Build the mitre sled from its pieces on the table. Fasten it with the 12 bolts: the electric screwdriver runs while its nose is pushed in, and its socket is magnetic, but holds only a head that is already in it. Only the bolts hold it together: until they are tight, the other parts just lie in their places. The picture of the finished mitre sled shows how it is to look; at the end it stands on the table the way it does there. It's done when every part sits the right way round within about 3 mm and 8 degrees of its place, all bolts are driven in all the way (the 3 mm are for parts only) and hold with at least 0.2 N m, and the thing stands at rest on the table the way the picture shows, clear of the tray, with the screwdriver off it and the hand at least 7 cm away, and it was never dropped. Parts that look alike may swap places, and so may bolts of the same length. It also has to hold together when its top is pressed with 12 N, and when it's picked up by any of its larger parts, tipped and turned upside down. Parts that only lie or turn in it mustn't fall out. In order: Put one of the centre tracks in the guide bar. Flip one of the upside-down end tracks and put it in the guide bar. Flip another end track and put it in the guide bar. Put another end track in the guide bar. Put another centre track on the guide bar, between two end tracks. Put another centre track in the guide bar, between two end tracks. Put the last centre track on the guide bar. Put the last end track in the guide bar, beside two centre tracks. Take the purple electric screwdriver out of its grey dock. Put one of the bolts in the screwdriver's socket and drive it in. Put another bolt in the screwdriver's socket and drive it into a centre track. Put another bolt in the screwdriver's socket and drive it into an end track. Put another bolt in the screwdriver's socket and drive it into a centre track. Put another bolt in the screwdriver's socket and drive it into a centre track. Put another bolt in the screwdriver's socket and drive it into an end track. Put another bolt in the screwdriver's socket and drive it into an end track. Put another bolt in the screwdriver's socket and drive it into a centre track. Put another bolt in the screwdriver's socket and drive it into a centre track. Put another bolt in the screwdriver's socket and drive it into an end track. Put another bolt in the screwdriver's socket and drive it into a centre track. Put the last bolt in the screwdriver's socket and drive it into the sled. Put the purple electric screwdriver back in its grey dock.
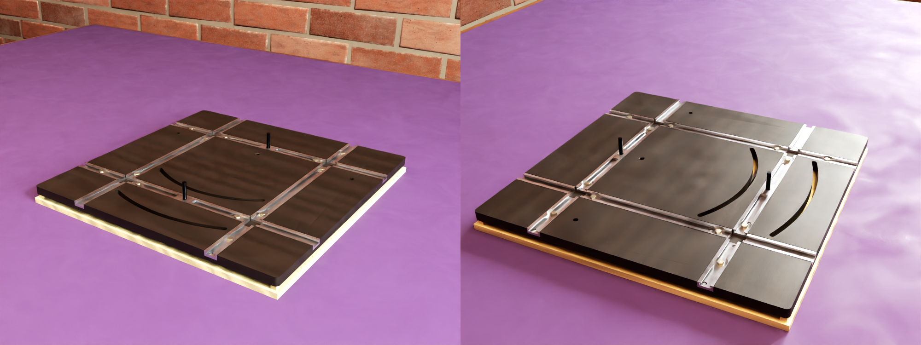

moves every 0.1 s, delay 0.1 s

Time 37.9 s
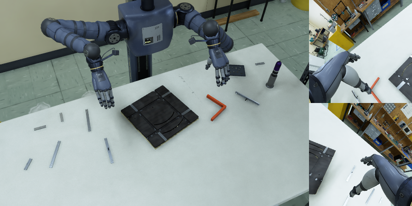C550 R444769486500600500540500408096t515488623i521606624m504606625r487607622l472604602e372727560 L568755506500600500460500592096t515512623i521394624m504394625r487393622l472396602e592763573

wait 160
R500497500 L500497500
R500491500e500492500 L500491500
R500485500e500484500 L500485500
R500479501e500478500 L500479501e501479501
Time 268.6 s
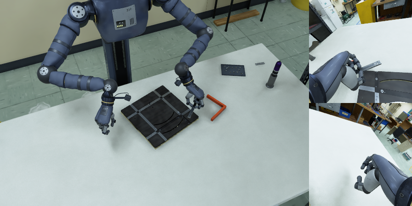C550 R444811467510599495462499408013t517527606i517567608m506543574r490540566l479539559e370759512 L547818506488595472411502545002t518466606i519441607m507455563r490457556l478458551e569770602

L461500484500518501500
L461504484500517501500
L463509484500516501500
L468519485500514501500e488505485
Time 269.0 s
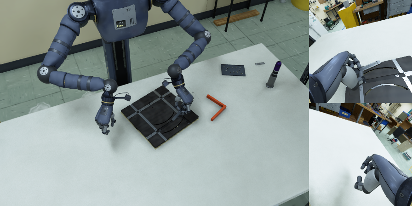C550 R444811467510599495462499408013t517527606i517567608m506543574r490540566l479539559e370759512 L529819499480595476425501566002t518466607i519441608m507455563r490457556l478458551e564772595

L475527488500511501500
L484530493500507500500
L491527497500504500500
L496517499
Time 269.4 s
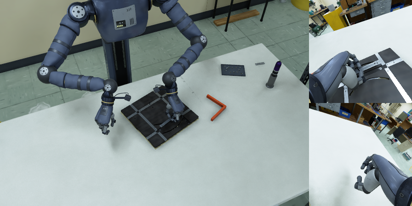C550 R444811467510599495462499408013t517527606i517567608m506543574r490540566l479539559e370759512 L520830495477595480436500577002t518466607i519441608m507455563r490457556l478458551e559776591

L500508500
L501503500
L500501500
hold
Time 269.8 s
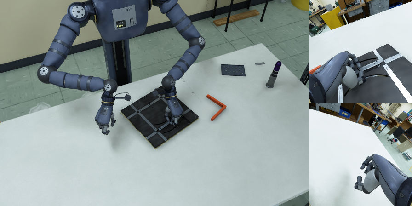C550 R444811467510599495462499408013t517527606i517567608m506543574r490540566l479539559e370759512 L519834495476595480436500577002t518466607i519441608m507455563r490457556l478458551e558777591

hold
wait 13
L499501501501500501500
L497503502503500502500
L496504502504501503500
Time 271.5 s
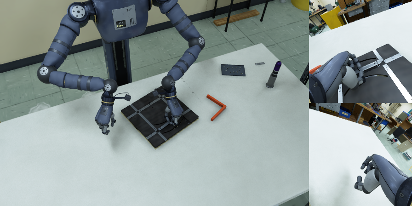C550 R444811467510599495462499408013t517527606i517567608m506543574r490540566l479539559e370759512 L519834495475595481436499577002t518466607i519441608m507455563r490457556l478458551e558777591

L497503502503501503500
L498504502
L500504501501500500500
hold
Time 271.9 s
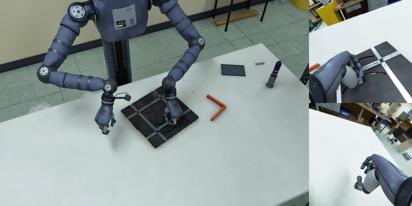C550 R444811467510599495462499408013t517527606i517567608m506543574r490540566l479539559e370759512 L517836496472595485437494578002t518466607i519441608m507455563r490457556l478458551e557777591

L501501498
L501501498
L502501498
L502501498499500500500
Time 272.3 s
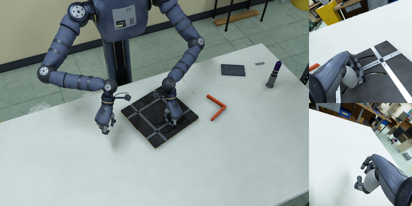C550 R444811467510599495462499408013t517527606i517567608m506544575r490540566l479539559e370759512 L518836495472595485437494578001t519465606i519442607m507455563r490457556l479458551e557777590

L502501498498500499500t499494497
hold
L501500499498500498500t500494497
L501500499496500497500t500494497i500502500
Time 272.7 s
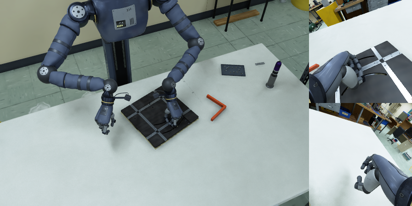C550 R444811467510599495462499408013t517527606i517567608m506544575r490540566l479539559e370759512 L518837495473595484437496578000t518464606i520447605m507455563r490457556l479458551e557777591

L502500499496499497500e500500501
L502501500497499498500
Lt500496498i499499500m500500501r500501501l500500501
L501501500t500502501i499493502m500501506r500501505l500502504
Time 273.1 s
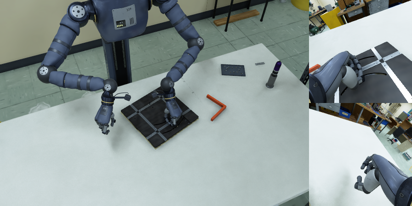C550 R444811467510599495462499408013t517527606i517567608m506544575r490540566l479539559e370759512 L518837495477595479437502577000t518460604i520448605m507455563r490457556l479458551e557778591

Lt499509503i498489503r500503509l500502507
Lt499510503i498490502m500502508r500502508l500501506
L499501500501500500500t500509503m500500506r500501505l500501505
L499502500501500501500t500506501m500500505r500500502
